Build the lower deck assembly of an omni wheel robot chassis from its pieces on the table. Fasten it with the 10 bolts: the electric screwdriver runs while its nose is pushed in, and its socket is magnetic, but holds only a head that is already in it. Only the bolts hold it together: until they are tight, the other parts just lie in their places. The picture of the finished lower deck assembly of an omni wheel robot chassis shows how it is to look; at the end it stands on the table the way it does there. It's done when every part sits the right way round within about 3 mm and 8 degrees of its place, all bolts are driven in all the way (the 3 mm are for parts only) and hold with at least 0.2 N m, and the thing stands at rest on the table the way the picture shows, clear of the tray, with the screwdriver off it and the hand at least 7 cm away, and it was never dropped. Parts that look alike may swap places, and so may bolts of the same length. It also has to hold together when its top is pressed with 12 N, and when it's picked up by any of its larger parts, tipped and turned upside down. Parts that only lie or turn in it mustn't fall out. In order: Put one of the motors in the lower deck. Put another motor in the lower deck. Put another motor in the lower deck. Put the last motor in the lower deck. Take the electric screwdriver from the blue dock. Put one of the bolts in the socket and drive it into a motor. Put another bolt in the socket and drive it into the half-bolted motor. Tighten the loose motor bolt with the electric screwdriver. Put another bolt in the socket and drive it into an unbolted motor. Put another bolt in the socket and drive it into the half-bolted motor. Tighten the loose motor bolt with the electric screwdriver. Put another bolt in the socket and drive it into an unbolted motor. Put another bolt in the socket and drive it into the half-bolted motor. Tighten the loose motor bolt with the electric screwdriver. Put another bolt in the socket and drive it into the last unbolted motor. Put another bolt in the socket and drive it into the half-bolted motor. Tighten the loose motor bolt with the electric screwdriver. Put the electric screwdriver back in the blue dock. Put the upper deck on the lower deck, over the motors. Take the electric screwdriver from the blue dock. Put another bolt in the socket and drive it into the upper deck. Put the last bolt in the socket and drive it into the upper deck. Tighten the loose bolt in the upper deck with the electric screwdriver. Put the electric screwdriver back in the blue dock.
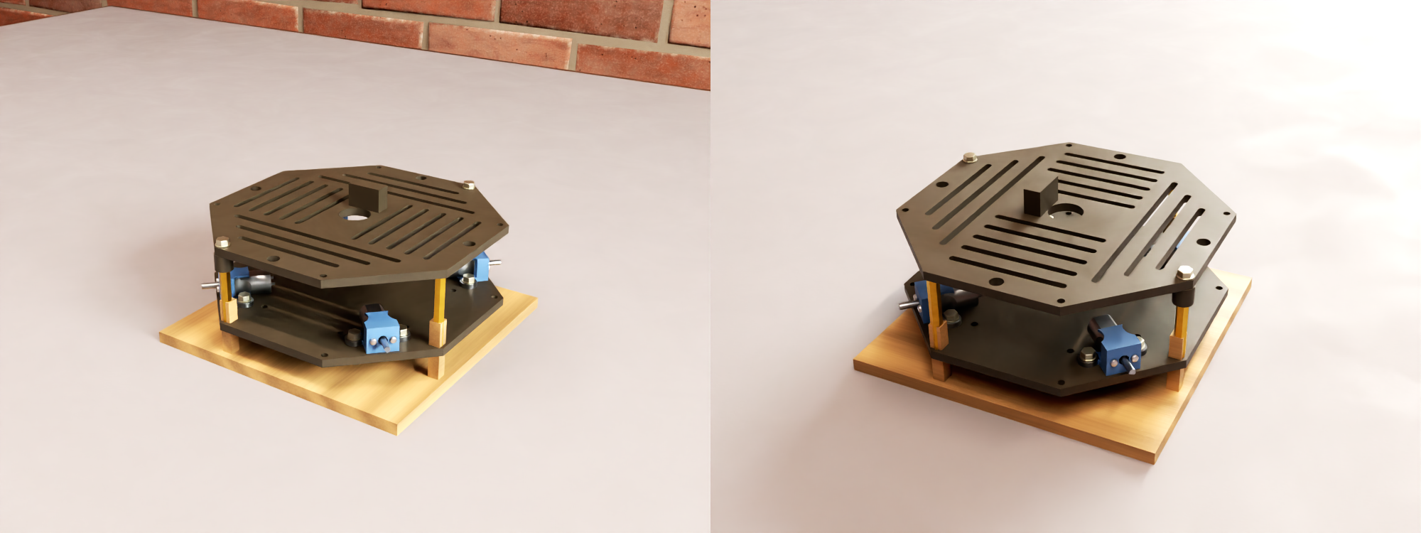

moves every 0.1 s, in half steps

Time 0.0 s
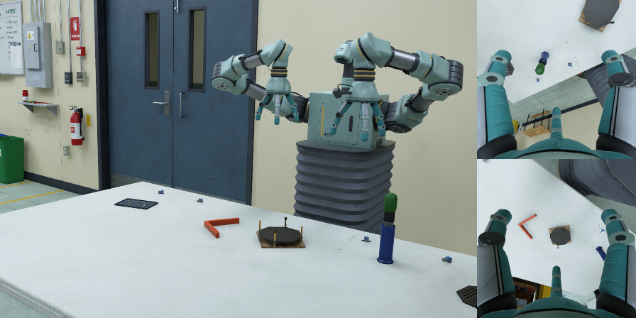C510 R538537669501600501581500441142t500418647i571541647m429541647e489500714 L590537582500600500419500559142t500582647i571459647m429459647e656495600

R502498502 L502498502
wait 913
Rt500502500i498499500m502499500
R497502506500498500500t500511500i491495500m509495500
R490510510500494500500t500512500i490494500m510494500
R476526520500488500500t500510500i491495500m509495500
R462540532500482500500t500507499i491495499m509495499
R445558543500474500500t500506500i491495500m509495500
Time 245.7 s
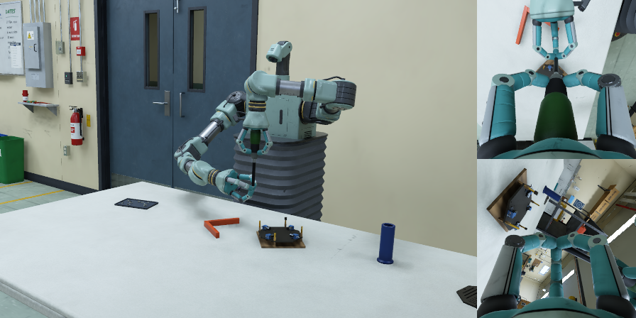C510 R517597641581510442508401493000t500493633i507504633m493503633e450587744 L517564642499600501517499599024t500519632i517490631m483490632e588511641

L499452504
Rt500505497i494497496m506497496 L499466504
Li479513482
hold
hold
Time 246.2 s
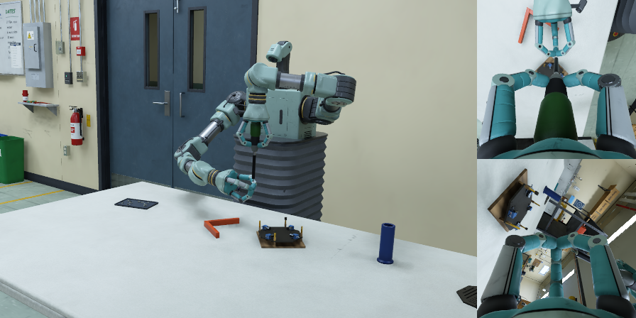C510 R517597642581510442508401493000t500493633i507504633m493503633e450587744 L517559642499600501517499599024t500520632i517490631m483490632e588508642

Lm521512483
hold
hold
hold
hold
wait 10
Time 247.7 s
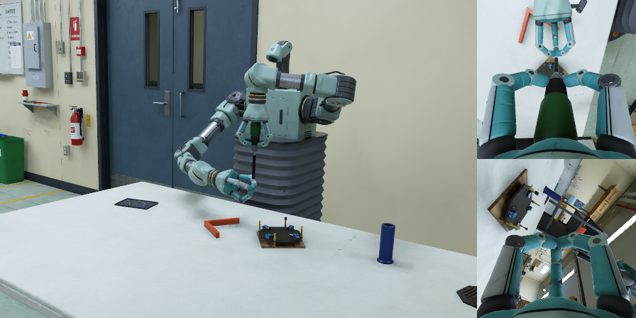C510 R517597642581510442508401493000t500493633i507504633m493503633e450587744 L517558642499600501517499599024t500520632i517490631m483490632e588508642

hold
hold
hold
hold
hold
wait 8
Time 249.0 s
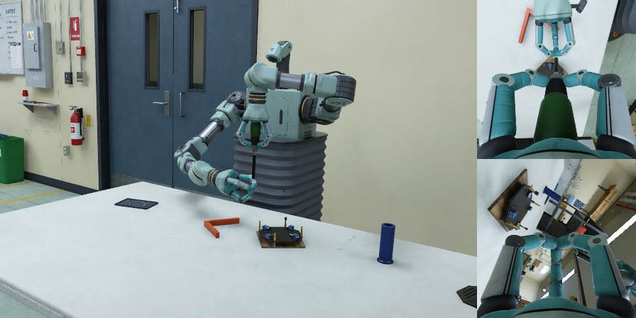C510 R517597642581510442508401493000t500493633i507504633m493503633e450587744 L517558642499600501517499599024t500520632i517490631m483490632e588508642

hold
hold
hold
hold
hold
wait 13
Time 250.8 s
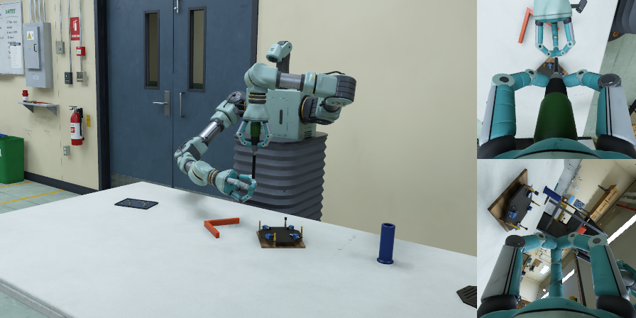C510 R517597642581510442508401493000t500493633i507504633m493503633e450587744 L517558642499600501517499599024t500520632i517490631m483490632e588508642

hold
hold
hold
hold
hold
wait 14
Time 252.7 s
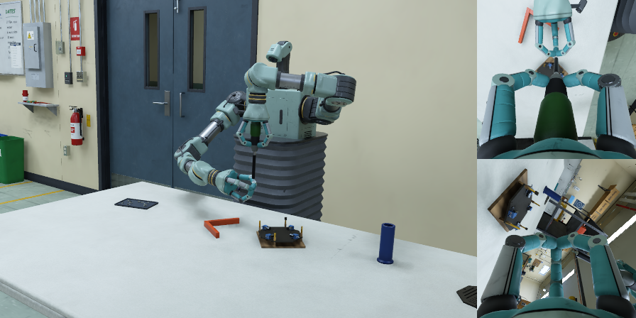C510 R517597642581510442508401493000t500493633i507504633m493503633e450587744 L517558642499600501517499599024t500520632i517490631m483490632e588508642

hold
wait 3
Rt500504497 L500494502500498500500
Rt500501498i498499497m502499497 L500496500
Rt500496499i503501499m498502499 L501500492500492500500
Rt500494500i505503500m495503500 L508512477498484498500
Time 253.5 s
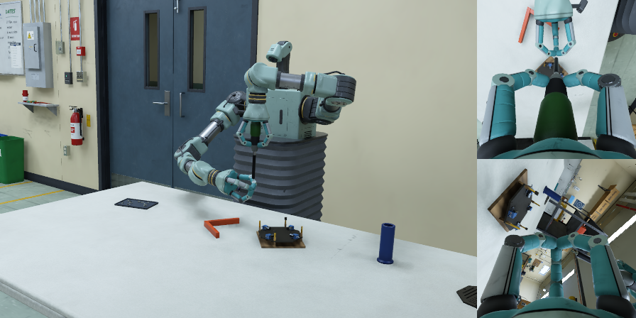C510 R517597642581510442508401493000t500493633i507504632m493503632e450587744 L517558642499600501516499599024t500520632i517490631m483490632e588508642

R497498504 L514526458498474498500
R490498508502502502500m497502501 L519544438496462497500
R477500516505502505500 L522558423496452497500
R454502528510502510500 L524570411496446497500
R434504541518500515500 L525576407496442497500
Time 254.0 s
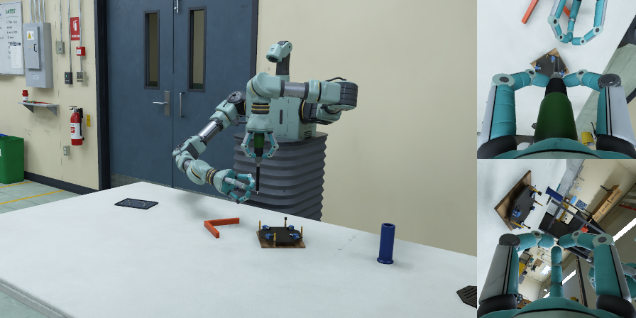C510 R514598643580514442510401491010t500487633i511507633m489506633e447585746 L520568629500600500490500600024t500520632i517490631m483490632e590513640

R411508553523500520500 L523576405494440499500
R399508563526502525500 L523576407494442499500
R391510565528502527500 L524576413494446499500
R386510567530502528500 L522574425494454499500
R384510566530502528500 L519566442496464499500
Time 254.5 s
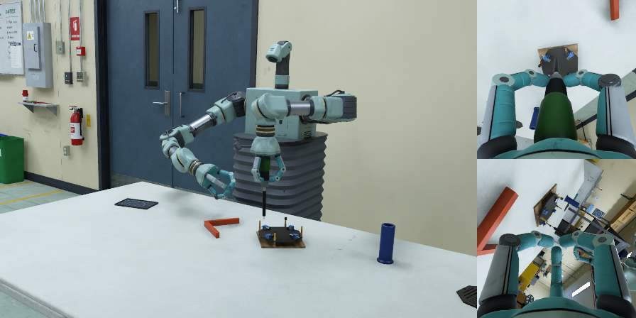C510 R494601654575536445525407474010t500487633i512507633m489506633e431571755 L525584610502600498454503589024t500520632i517490631m483490632e590523639

R384510568530504528500 L511556459496474499500
R386512569530504528500 L508540479
R388512569530504528500 L503524492
R388514569530504528500
R388514569527504529500
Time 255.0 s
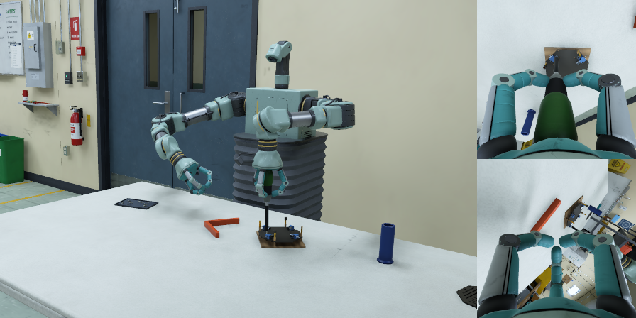C510 R474604666566557452539418457010t500487633i512507633m489507633e421556764 L526592605503600497444504583024t500520632i517490631m483490632e589529638

R388514567527504529500
R390514567527506529500
R389514571529506530500
R391514574529506530500
R391514572529506530500
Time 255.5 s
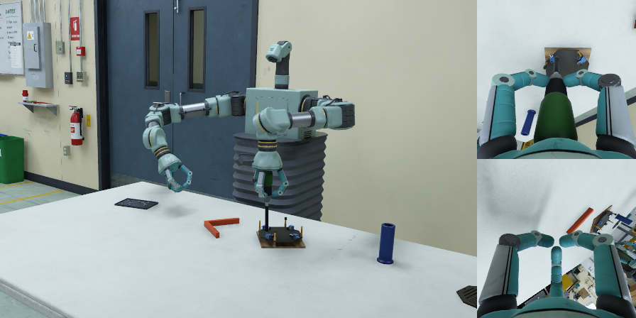C510 R449609681550579464553439441010t500487633i512507633m489507633e417545772 L526593605503600496444505583024t500520632i517490631m483490632e589529638

R392512570527506529500
R392512566527508529500
R391512565527508531500 L502496502
R389512563527508531500
R387512563525508531500
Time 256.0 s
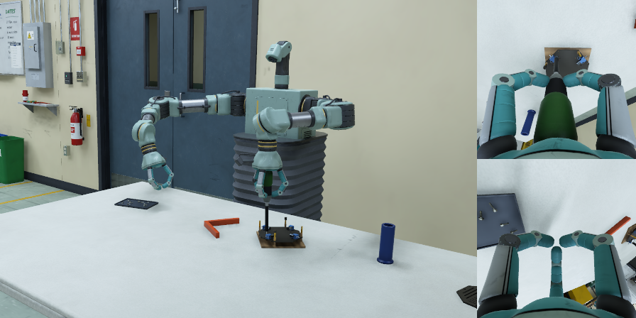C510 R426612695531592477559462429010t500487633i512507633m489507633e415537776 L526593605503600496444505583024t500520632i517490631m483490632e589529638

R387514563525508531500
R387516565525508531500
R389516563525508533500
R398518559523508531500
R411516551520506526500
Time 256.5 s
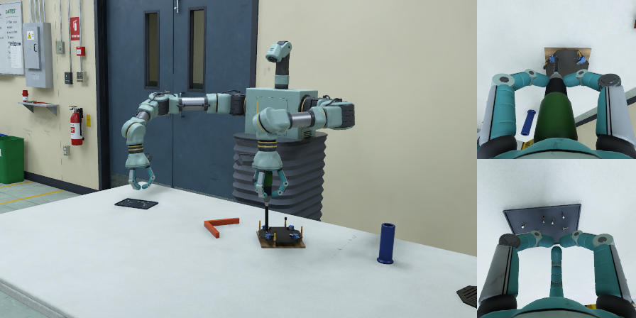C510 R403616707511599492560487421010t500487633i512507633m489507633e415533777 L526593605503600496444505583024t500520632i517490631m483490632e589529638

R431516542516504521500
R456514531
R476510518506502509500
hold
hold
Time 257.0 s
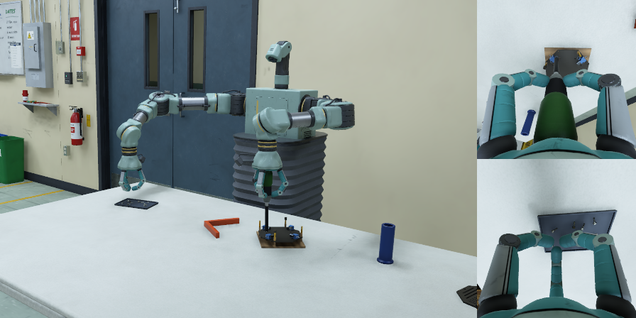C510 R394619713501600499559499420010t500487633i512507633m489507633e415533776 L526593605503600496444505583024t500520632i517490631m483490632e589529638

hold
R502498502
hold
Li479512482
hold
hold
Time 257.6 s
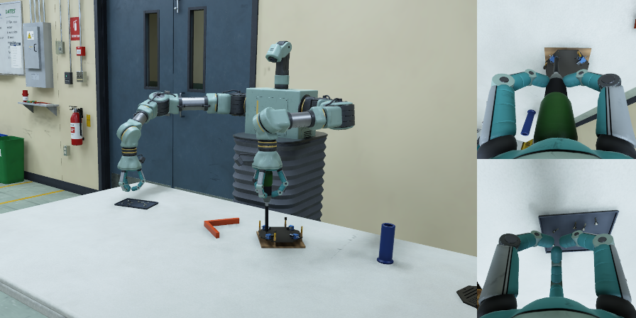C510 R393619713501600500559499419010t500487633i512507633m489507633e415533776 L526593605503600496444505583024t500519632i517490631m483490632e589529638

hold
hold
hold
hold
hold
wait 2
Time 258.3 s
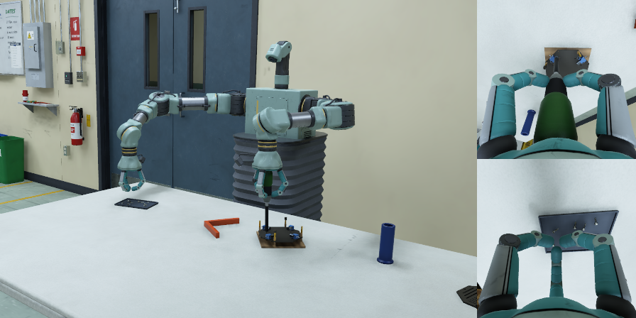C510 R393619713501600500559499419010t500487633i512507633m489507633e415533776 L526593605503600496444505583024t500519632i517490631m483490632e589529638

hold
hold
hold
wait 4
Li479513482
hold
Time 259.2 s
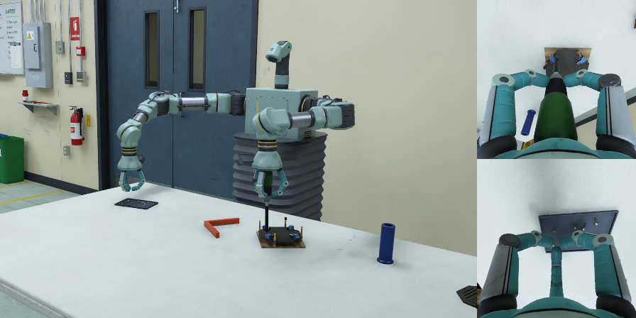C510 R393619713501600500559499419010t500487633i512507633m489507633e415533776 L526593605503600496444505583024t500520632i517490631m483490632e589529638

hold
hold
hold
hold
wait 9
L502498502
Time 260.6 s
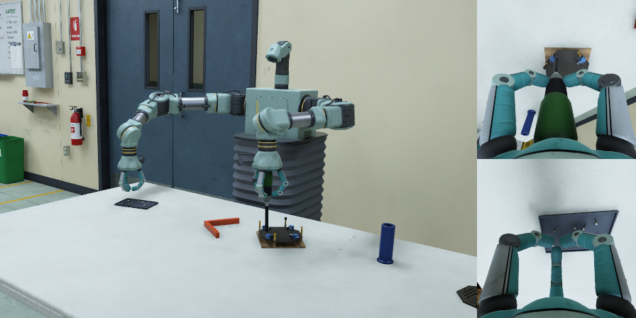C510 R393619713501600500559499419010t500487633i512507633m489507633e415533776 L526593605503600496444505583024t500520632i517490631m483490632e589529638

L504500503m522512482
L504502503
L504502503
hold
L504498503
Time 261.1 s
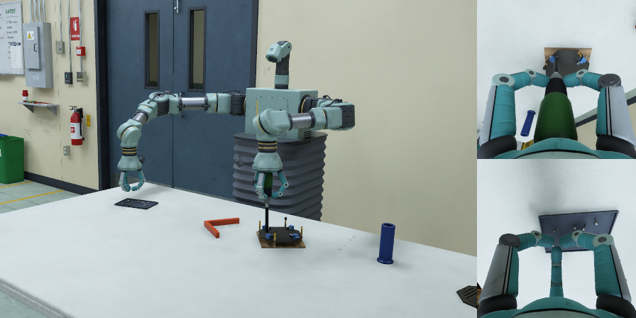C510 R393619713501600500559499419010t500487633i512507633m489507633e415533776 L526594605503600496444505583024t500520632i517490631m483490632e589529638

L504500503
L504502503
L504502503
L503502505
L503502505
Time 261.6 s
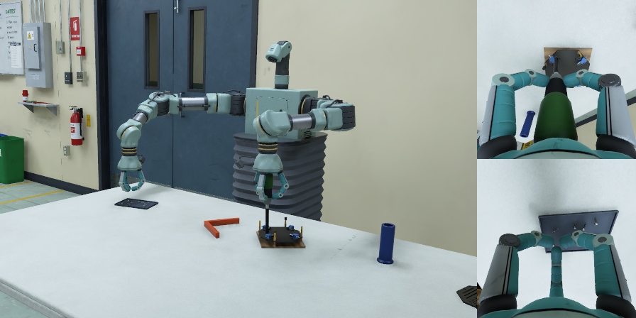C510 R393619713501600500559499419010t500487633i512507633m489507633e415533776 L527595605503600496444505583024t500520632i517490631m483490632e589530638

hold
L502500502
hold
L502498500
hold
hold
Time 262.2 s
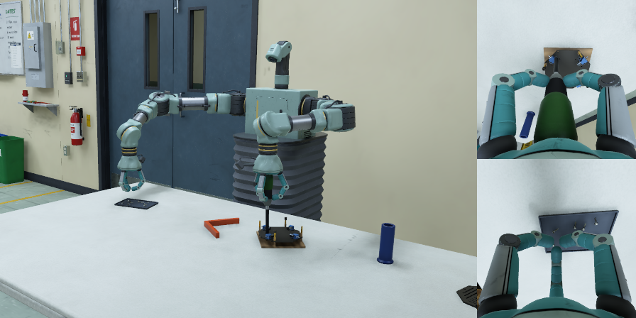C510 R393619713501600500559499419010t500487633i512507633m489507633e415533776 L527596605503600496444505583024t500520632i517490631m483490632e589530638

L504496503
hold
L503496505
L501498504
hold
L500496502
hold
L500498500
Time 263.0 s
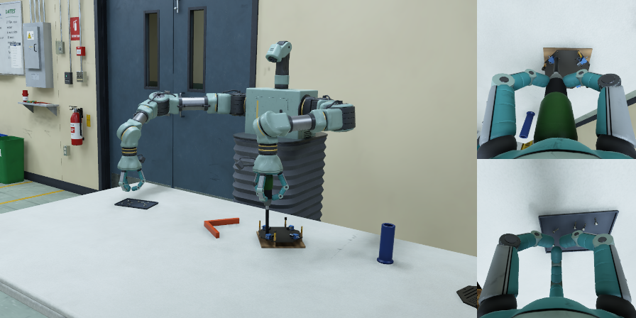C510 R393619713501600500559499419010t500487633i512507633m489507633e415533776 L527596605503600496444505583024t500520632i517490631m483490632e589530638

L502498500
L504496501
hold
L504496503
Lm521512483
L501496504
hold
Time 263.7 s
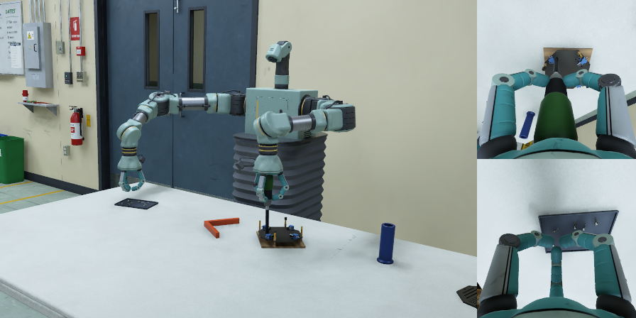C510 R393619713501600500559499419010t500487633i512507633m489507633e415533776 L527596605503600496444505583024t500520632i518490631m483490632e589531638

L500498502
hold
hold
L504498503
hold
L506500503
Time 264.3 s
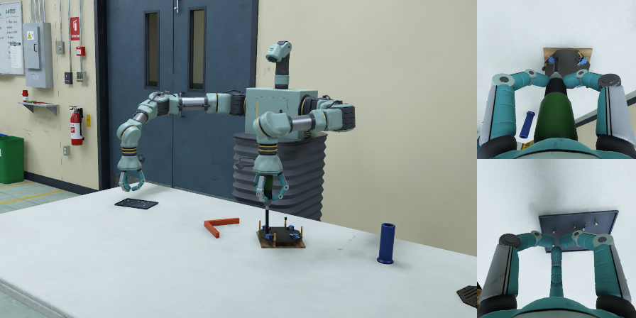C510 R393619713501600500559499419010t500487633i512507633m489507633e415533776 L527596605503600496444505583024t500520632i518490631m483490632e589531638

hold
hold
L502496502
L502498502
hold
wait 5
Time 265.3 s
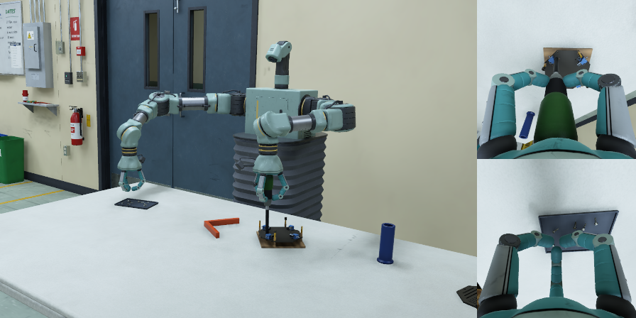C510 R393619713501600500559499419010t500487633i512507633m489507633e415533776 L527596605503600496444505583024t500519632i518490631m483490632e589531638

hold
hold
hold
hold
hold
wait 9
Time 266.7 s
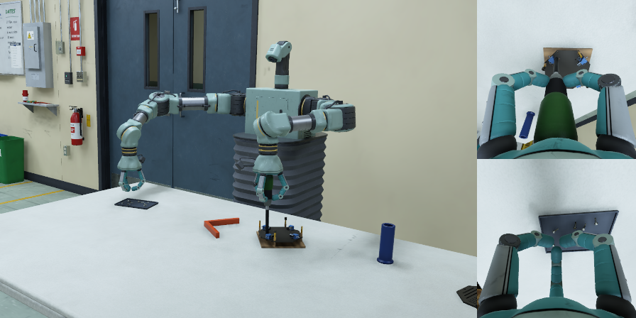C510 R393619713501600500559499419010t500487633i512507633m489507633e415533776 L527596605503600496444505583024t500519632i518490631m483490632e589531638

hold
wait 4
Lm521513483
hold
hold
hold
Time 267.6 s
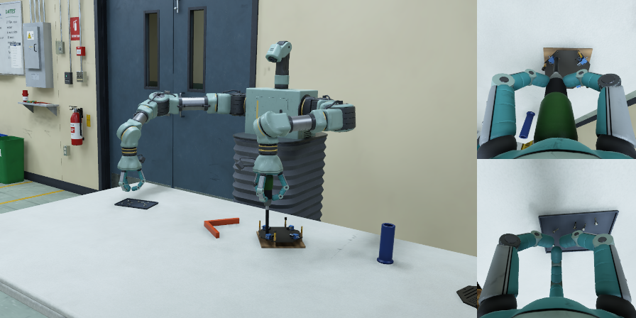C510 R393619713501600500559499419010t500487633i512507633m489507633e415533776 L527596605503600496444505583024t500520632i518490631m483490632e589531638

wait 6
L504502503m521512483
L504504503
L502508502
L502512502
L502512502
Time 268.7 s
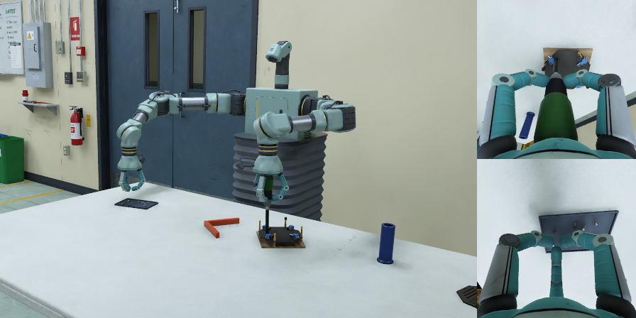C510 R393619713501600500559499419010t500487633i512507633m489507633e415533776 L527596605503600496444505583024t500519632i517490631m483490632e589531638

L502510502
Lm521513482
Li478513482
hold
hold
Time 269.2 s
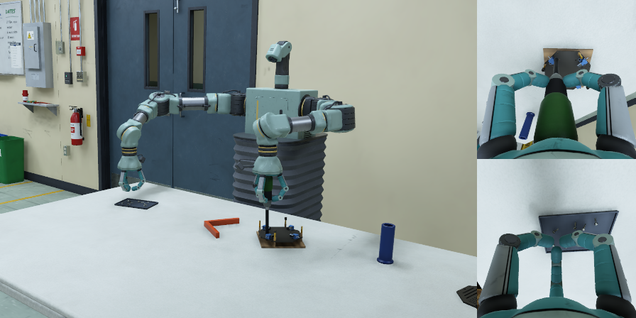C510 R393619713501600500559499419010t500487633i512507633m489507633e415534776 L527597605503600495444505583024t500519632i517490631m483490632e589531638

hold
Lm522512482
hold
hold
hold
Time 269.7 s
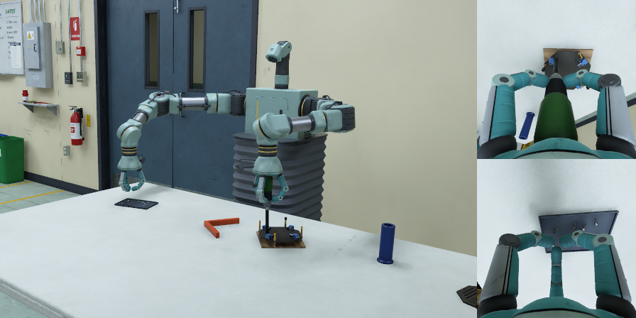C510 R393619713501600500559499419010t500487633i512507633m489507633e415534776 L527597605503600495444505583024t500519632i517489631m483490632e589531638

hold
hold
hold
hold
hold
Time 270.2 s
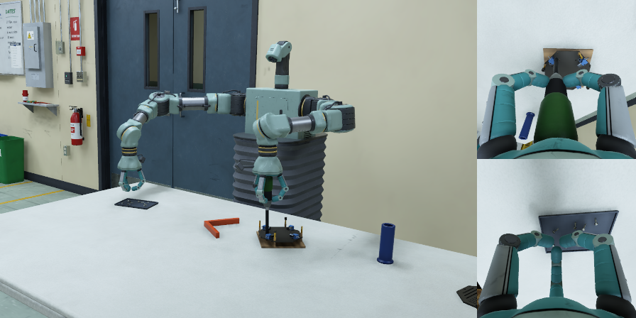C510 R393619713501600500559499419010t500487633i512507633m489507633e415534776 L527597605503600496444505583024t500519632i517489631m483490632e589531638

Li478514481
hold
L504504501
hold
L504502501
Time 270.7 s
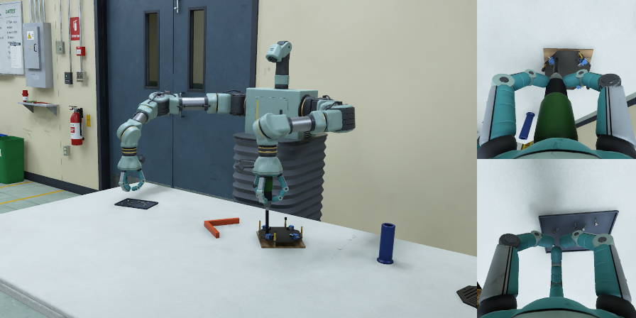C510 R393619713501600500559499419010t500487633i512507633m489507633e415534776 L527597605503600496444505583024t500519632i517490631m483490632e589531638

L504498503
L504496503
L504496503
L502496502
hold
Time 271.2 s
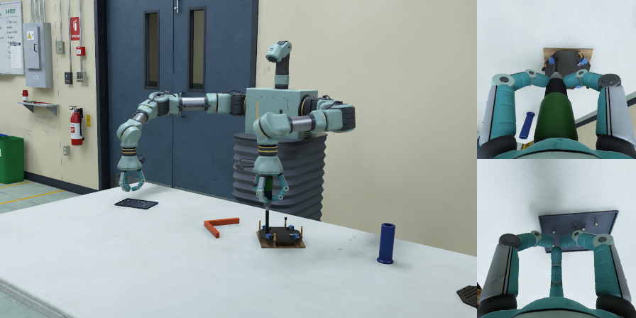C510 R393619713501600500559499419010t500487633i512507633m489507633e415534776 L527597605503600496444505583024t500519632i517490631m483490632e589531638

hold
hold
hold
hold
hold
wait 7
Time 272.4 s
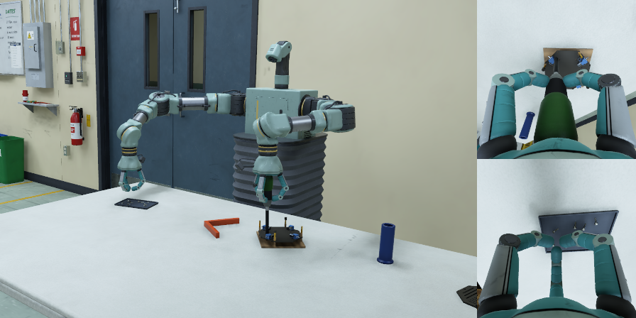C510 R393619713501600500559499419010t500487633i512507633m489507633e415533776 L527597605503600496444505583024t500519632i517490631m483490632e589531638

hold
hold
hold
hold
hold
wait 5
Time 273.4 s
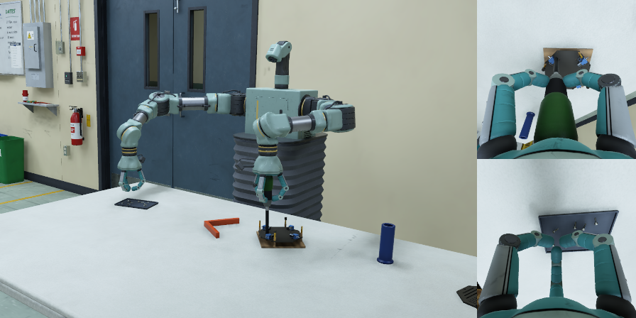C510 R393619713501600500559499419010t500487633i512507633m489507633e415533776 L527597605503600496444505583024t500519632i517490631m483490632e589531638

hold
hold
hold
hold
hold
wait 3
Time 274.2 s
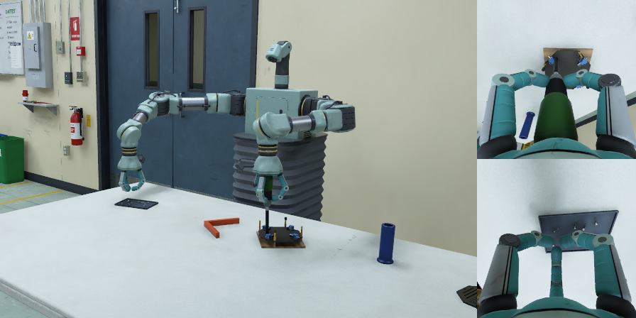C510 R393619713501600500559499419010t500487633i512507633m489507633e415533776 L527597605503600496444505583024t500519632i517490631m483490632e589531638

hold
hold
hold
hold
hold
Lt500484489
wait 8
